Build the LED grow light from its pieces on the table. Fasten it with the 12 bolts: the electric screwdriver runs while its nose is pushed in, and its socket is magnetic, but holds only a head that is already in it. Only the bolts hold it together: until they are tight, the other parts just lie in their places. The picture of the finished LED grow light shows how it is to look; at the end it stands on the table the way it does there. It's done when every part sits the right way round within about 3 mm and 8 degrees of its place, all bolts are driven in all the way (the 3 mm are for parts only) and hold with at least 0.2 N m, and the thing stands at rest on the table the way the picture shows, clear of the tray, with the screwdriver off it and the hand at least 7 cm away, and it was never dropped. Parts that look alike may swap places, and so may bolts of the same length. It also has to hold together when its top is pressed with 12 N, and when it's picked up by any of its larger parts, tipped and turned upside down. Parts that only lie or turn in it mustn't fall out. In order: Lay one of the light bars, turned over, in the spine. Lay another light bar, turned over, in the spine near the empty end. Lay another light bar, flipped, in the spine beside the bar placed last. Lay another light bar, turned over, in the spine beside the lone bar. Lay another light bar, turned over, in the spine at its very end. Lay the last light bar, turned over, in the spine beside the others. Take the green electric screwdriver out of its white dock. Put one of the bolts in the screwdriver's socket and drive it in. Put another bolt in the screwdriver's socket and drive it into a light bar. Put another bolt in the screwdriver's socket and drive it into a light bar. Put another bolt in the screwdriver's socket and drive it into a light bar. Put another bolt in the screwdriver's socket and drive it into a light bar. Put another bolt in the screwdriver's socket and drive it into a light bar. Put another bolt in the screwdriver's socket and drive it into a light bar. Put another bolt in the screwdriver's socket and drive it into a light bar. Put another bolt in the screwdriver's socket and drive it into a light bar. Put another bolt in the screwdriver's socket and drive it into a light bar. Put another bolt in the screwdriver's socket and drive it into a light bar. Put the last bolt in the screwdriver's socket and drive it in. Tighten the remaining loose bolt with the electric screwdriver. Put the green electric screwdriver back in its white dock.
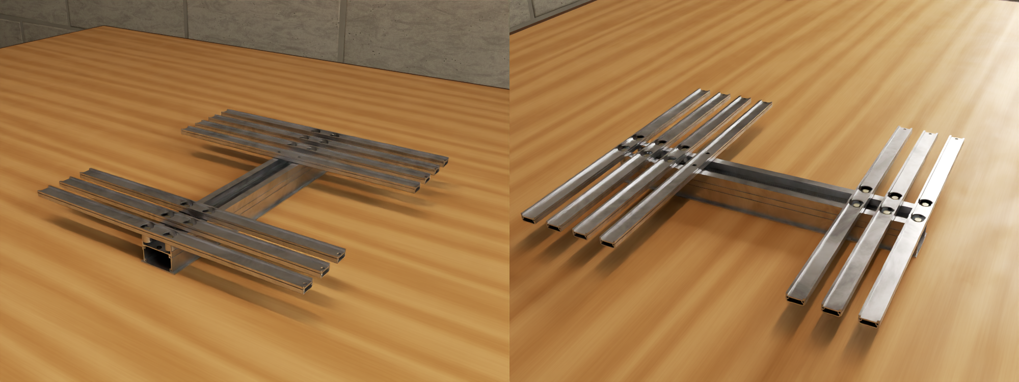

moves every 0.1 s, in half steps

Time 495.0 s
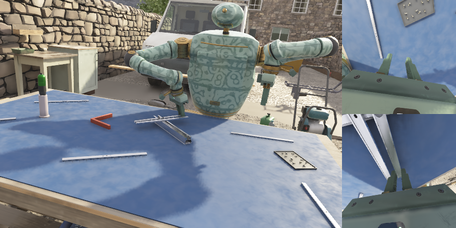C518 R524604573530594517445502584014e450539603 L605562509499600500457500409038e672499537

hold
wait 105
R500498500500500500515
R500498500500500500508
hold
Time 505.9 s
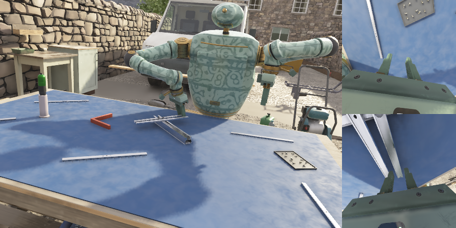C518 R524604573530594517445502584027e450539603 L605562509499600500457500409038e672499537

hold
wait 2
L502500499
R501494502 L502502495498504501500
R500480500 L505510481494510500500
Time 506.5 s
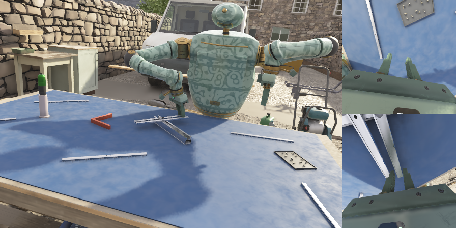C518 R524603573530594517445502584022e450539603 L605562508499600500456499410038e672499537

R498460501 L513522456487520499500
R493442498499500503500 L519532433482530498496
R478430493495500510500 L523538414476540499500
R457424489489500517500 L525544404473546496500e500516496
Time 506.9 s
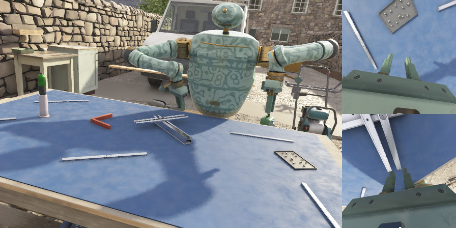C518 R522592572527595516445502584022e448533603 L608569495498599488439490422034e672502536

R434426480483500524500e484438519 L527546404469546493500
R422436476483500528500 L525544404469546491500
R424446476483500528500 L526544402470546488500
R439460481486500525500 L528546401471544486500
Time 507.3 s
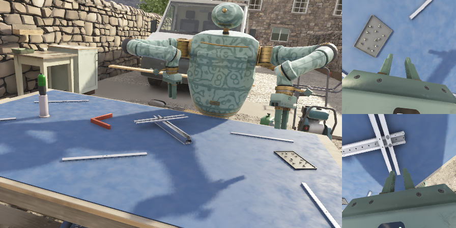C518 R507578567509600503445502584022e445521608 L614579475498595469415481450034e671507534

R461474487491500516500 L527546397468544484500
R481488495497500508500 L528546399467544481500
L528546399468542478500
L524546403471538479500
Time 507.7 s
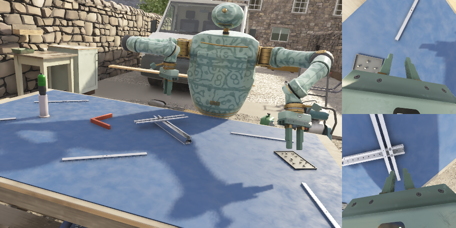C518 R502575566502600499445502584022e444518610 L620589454497586450402487483034e667516531

R500498500 L521550410473534480500
L520552424476528482500
L512546448485516489500
L505538468492508495500
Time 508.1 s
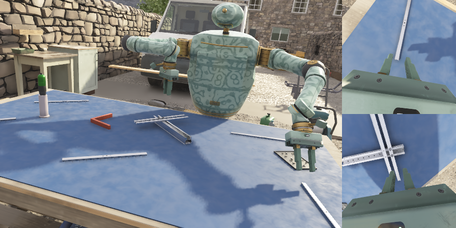C518 R502574565501600499445502584022e444518610 L623601438497579438400498504034e659527528

L501522485
L500510494
hold
hold
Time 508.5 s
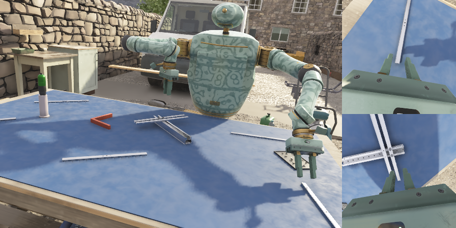C518 R502574566501600499445502584022e444518610 L624604436496578437400499505034e656530528

hold
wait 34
L500500500
L500502500
L499508498
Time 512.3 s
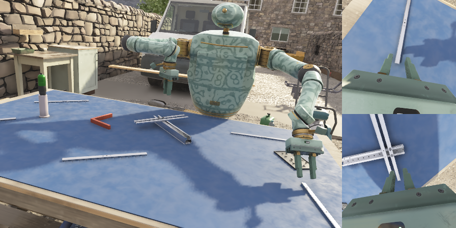C518 R502574566501600499445502584022e444518610 L623605436496577437400499505034e656530528

L500510496
L500512494
L500516496
L500516494
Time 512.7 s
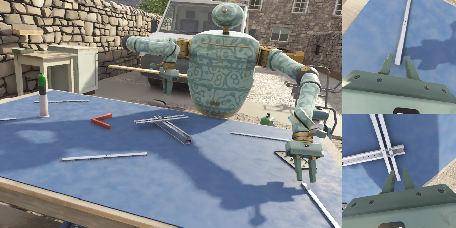C518 R502574566501600499445502584022e444518610 L623607435496578437400499505034e653533528

L500514494
L501510497
L500506500
L500500500
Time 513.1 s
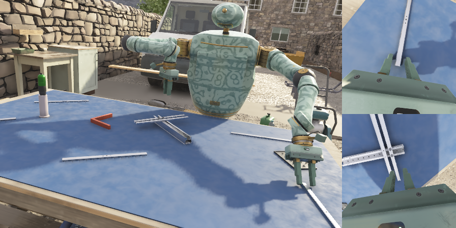C518 R502574566501600499445502584022e444518610 L623610434496577437400499505034e651535528

L500500500500500500466
L500498500
hold
hold
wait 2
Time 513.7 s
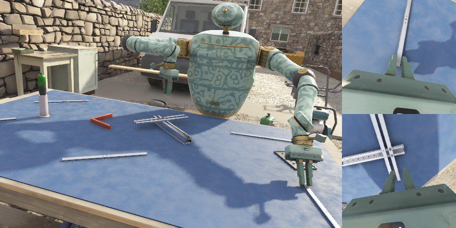C518 R502574566501600499445502584022e444518610 L623610433496578437400499505014e651536528

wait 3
R501498497498500501500 L501492502
R503494492495502498500 L501480502
R507486480492504495500 L500460500e514466497
R510480470486506492500 L499440503499500503500
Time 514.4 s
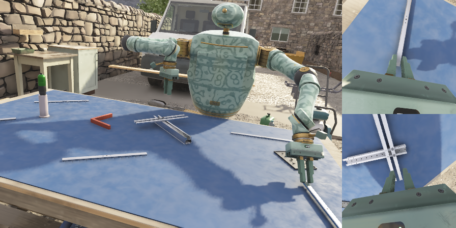C518 R502573563503600496446505584022e444518610 L623606433496577437400499505014e652532527

R511476461483508489500 L492426514500500511500
R513472456480508488512 L483426528500502523500
R515470456480510486500 L468434549504502544500
R517470455480510486500 L454444569508504559500
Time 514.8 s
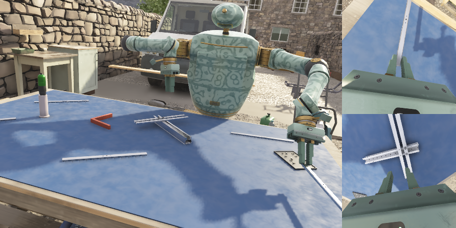C518 R505568554511598482453521586034e444519609 L619591439482576438402481505014e665523530

R515472456482508486500 L446452581511506568500
R514472454482508486500 L444452588516508573500
R514472454482508486500e502500499 L443452591520510574500
R515470456480508486500 L443452591526512573500
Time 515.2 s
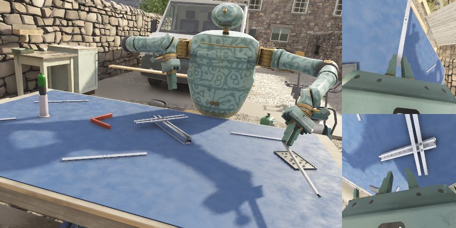C518 R508562544519593468461537585034e445520609 L608581457444564447424436504014e682525541

R513468456479508485500 L444450593529514570500
R513470456481508484500 L446452594532516567500
R514470454481508484500 L447446591534520566500
R514470454481508484500 L447444591538524565500
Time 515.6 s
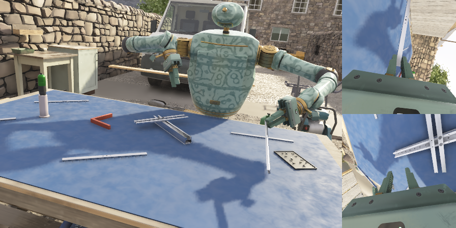C518 R511556534527585454471552580034e445521608 L597571476413538468462408491014e689535549

R514470454483508483500 L452444592541526561500
R514470454483508483500 L453444593542530559500
R513468456481506484500 L454446593542534554500
R511468457483506483500 L455448595544538552500
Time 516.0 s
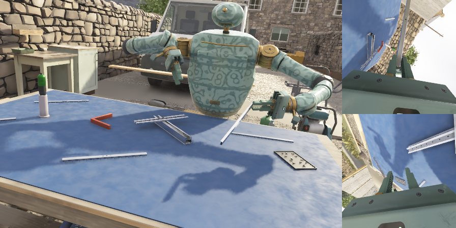C518 R514549524534574442483565574034e446524605 L588559496400505495497406466014e689545552

R511472461485506484500 L458448596544540547500
R510478470487506488500 L461448592542542542500
R505484481491504493500 L466452584537542535500
R503492490e499496496 L475464568528536528500
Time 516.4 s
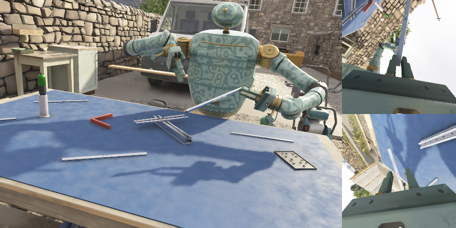C518 R516545518538566435491572569034e447526603 L580550512405476518509420441014e683552551

R501496497497500499500 L484478543518524519500e480518488
L493488520510512509500
hold
hold
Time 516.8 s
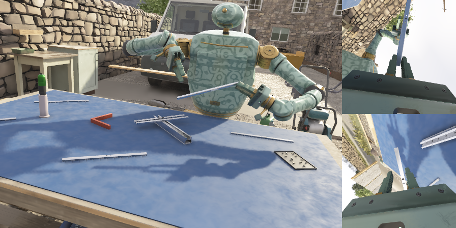C518 R516544517538565434492573568034e447525603 L577546520412462529508429430014e681555550

hold
hold
hold
B500499502
B498497508
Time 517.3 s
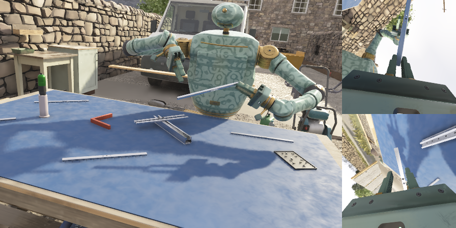C518 R516544517538565434492573568034e447525603 L577546520412462528508429430014e681555550

B496494519
B494490531
B493486542
B491483552
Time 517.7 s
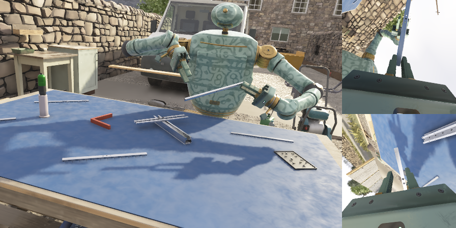C518 R522544516543565437487573567034e447525595 L583546523410462522513429431014e685555562

B490480560
B489477568
L499498503 B488475573
B487474577
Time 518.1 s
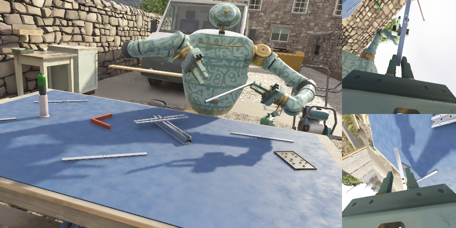C518 R542544513555565448473573563034e451525576 L599546533407463503527429435014e690555591

B486473579
B486473579
B487474578
B488475574
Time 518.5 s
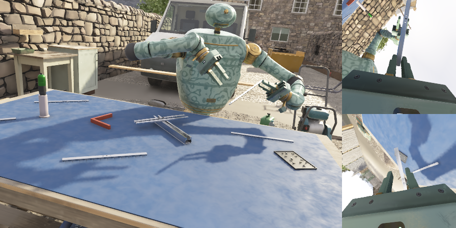C518 R560544515565565460461573556034e460525555 L612546546409463484540429442014e689555625

B489477568
L498498501498502501500 B490480561
B491482553
B492485543
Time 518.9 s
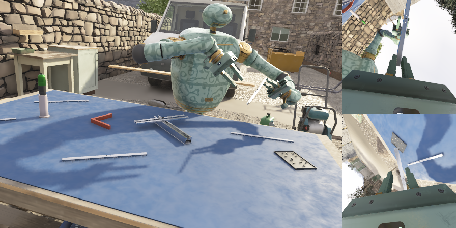C518 R579544520572565475450573546034e470525541 L623546562414462465551429452014e682555651

B494489533
B496493521
B498497509
hold
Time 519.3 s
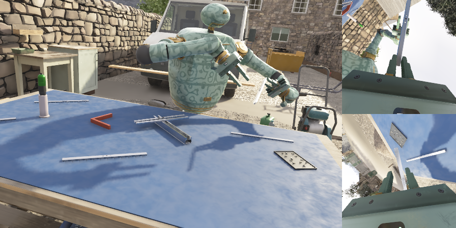C518 R584544523573565480447573543034e475525536 L626546567417462459554429456014e679555661

hold
hold
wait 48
R502500499
R504504500
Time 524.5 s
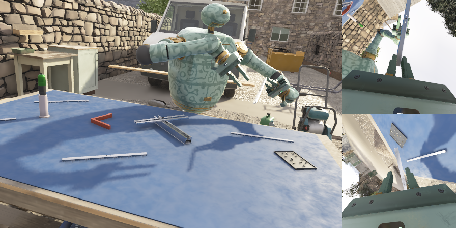C518 R585544522573565480447573543034e475525536 L626546567417462460554429456014e679555661

R514514497
R528528494502498499500
R539538491503498497500
R543540490
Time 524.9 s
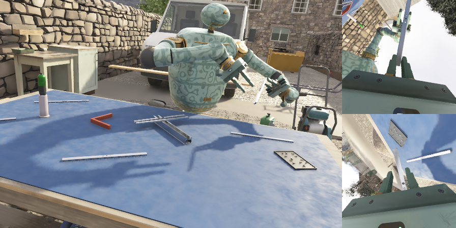C518 R591551521574564481447573543034e479528534 L626546567417462460554429456014e679555661

R539536489
R533530491
R530526495
R525520497
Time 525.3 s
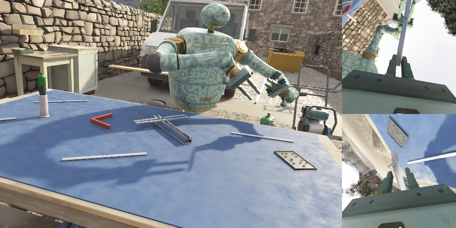C518 R598557519574564482448573543034e487533533 L626546567417462460554429456014e679555661

R516514496
R506506500
R502500499
hold
hold
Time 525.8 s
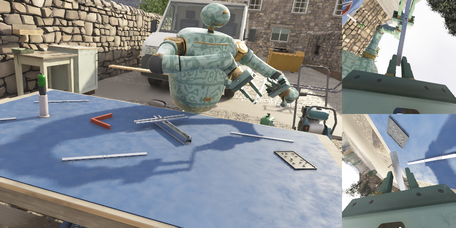C518 R600559518574564481448573543034e489534533 L626546567417462460554429456014e679555661

R501498502500500500466
hold
R498500501
hold
hold
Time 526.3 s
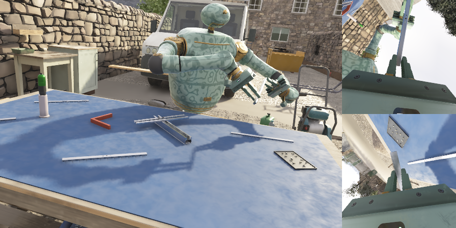C518 R600559518574564481448573543014e489534533 L626546567417462460554429455014e679555661

hold
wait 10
L501498502500500500524
hold
hold
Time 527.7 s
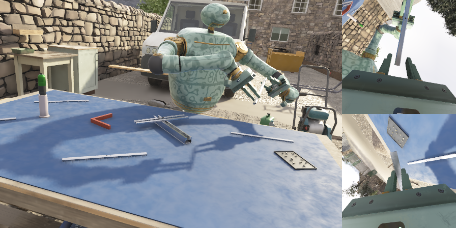C518 R600559518574564481448573543014e489534533 L626546567417462460554429455038e679555661

L498500501
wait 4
R499496503 L501500502
R494494502 L505502502
R488488502 L517510504
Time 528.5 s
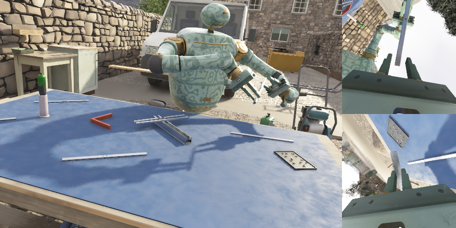C518 R600559519574564481448573543014e488534533 L626547567417462460554429455038e679555661

R481482505 L534522506
R470484505503500501500 L546530508501500497500
R454498498507502506500 L547532510503500492500
R438514490510506513500 L540530508508500482500
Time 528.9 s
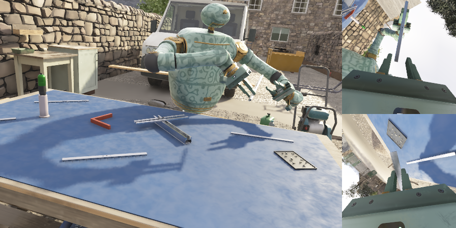C518 R593556519573566482447572545014e483532534 L635553569416465459552428455038e679554662

R418526482514508520500e451480512 L526524507517500466500
R401536476516510524500 L518520508525500449500
R394540475516512526500 L513518510530500439500
R391542474517514528500 L515518511533500431500
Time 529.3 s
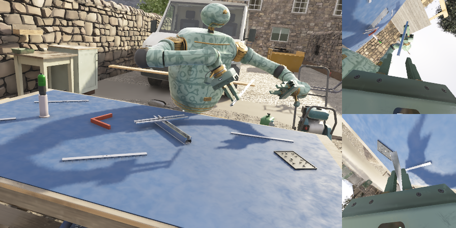C518 R574563514560578485440557556014e471529538 L639557570410502456527423442038e684543666

R391542474517514528500 L518518512533500431500
R391542474515514527500 L518516514533500431500
R391540474515514527500 L521516515533500431500
R390540472515516528500 L524514517533500431500
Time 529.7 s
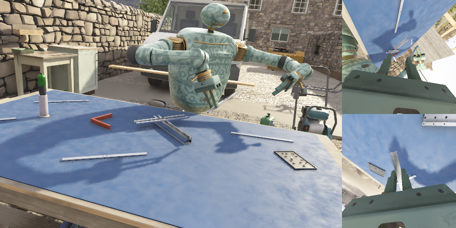C518 R554571509545589488437541567014e462527542 L642560572422549462494433426038e687528666

R392540471513516529500 L525514516535502431500
R391540474512516530500 L525512516535502431500
R389538472512516530500e479488512 L528508517535500431500
R389538474511516528500 L527506520534500433500e489438438
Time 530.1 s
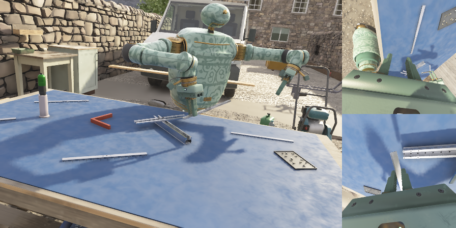C518 R531580503525597493439521577014e457525546 L647563576457588479467463413038e687518657

R394538475509516529500 L526504518530500439500
R403544477506514528500 L520500514524502450500
R424554482505512519500 L513502510516502470500
R450560487503508514500 L504500505509500486500
